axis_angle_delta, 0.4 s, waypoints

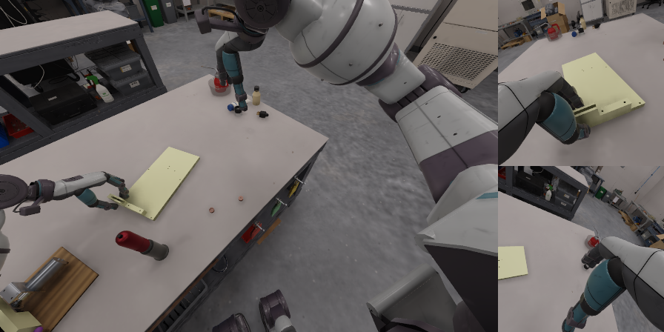R 640 -172 344, 0 0 -100, 100 0 0, 119, tips 21 -13 152, 30 130 154, 6 130 155. L 637 302 41, -19 -19 -96, -70 71 0, 24, tips 22 -35 153, 30 -80 155, 6 -80 155. Base. Head -24 54. Camera 209 -30 601, 54 -24 -81, -41 -91 0

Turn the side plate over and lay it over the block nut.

left gripper: 0.9; thumb: -0.1 -0.8 0.0; index: 0.0 0.8 0.0; middle: 0.0 0.9 0.0
base: 0.0 0.0 0.0
head: 0.1 0.0
